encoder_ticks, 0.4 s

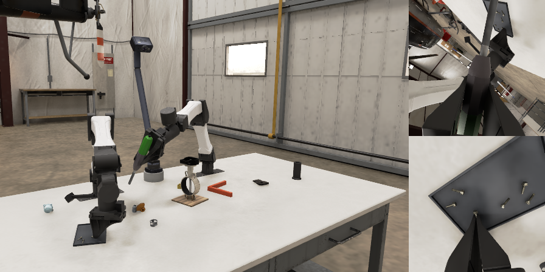R joints -18 40 74 65 89 -65, 448 -465 15, 1 1 -100, -73 68 0, 1. L joints 57 33 72 5 74 24, 344 -255 207, 26 -91 -32, 79 39 -47, 30. Camera 1438 -815 511, -77 61 -17, 62 79 2
1844,2504,2894,2790,3065,1310,1,2696,2420,2866,2106,2888,2326,30

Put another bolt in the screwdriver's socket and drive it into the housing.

1843,2505,2888,2794,3064,1310,0,2696,2421,2866,2106,2888,2326,20
